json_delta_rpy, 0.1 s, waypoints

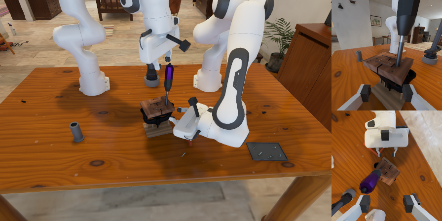R 465 43 365, 4 12 -99, 81 -58 -4, 56. L 495 99 141, -56 -83 0, -83 56 0, 54. Camera 1118 3 669, -78 6 -63, 7 100 1

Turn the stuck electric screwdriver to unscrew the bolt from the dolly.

{"right": {"position": {"x": 0.4, "y": 0.5, "z": -0.2}, "rotation": {"roll": -0.5, "pitch": 0.2, "yaw": -0.1}}, "left": {"position": {"x": -7.1, "y": 12.6, "z": -1.0}, "rotation": {"roll": 0.0, "pitch": 0.0, "yaw": 1.5}}}
